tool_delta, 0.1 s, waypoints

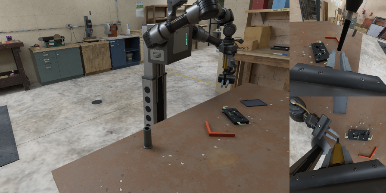R 518 318 1247, 3 100 1, 35 0 -93, 28. L 524 477 1256, -48 22 -85, -87 0 49, 16. Base. Camera 624, -2 39 92, 100 5 0

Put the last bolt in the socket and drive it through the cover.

R501499499500500500472 L499501498500499500500 B500500501
